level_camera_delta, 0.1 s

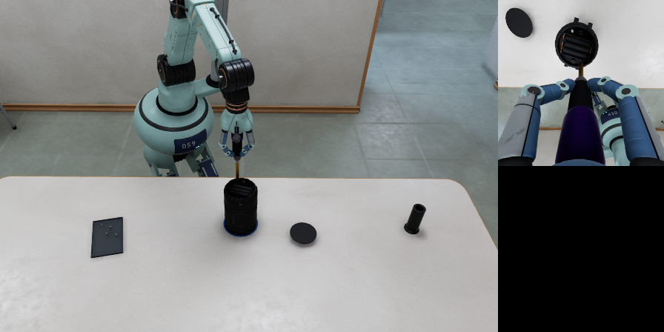R -25 824 995, 0 100 1, -87 0 49, 21, tips 0 -17 146, 16 9 146, -17 11 146. Base. Camera 1109, 1 66 75, 100 -1 0

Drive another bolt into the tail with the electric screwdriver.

R500504500500500500505t501530480i462481467m539476464 B500500500
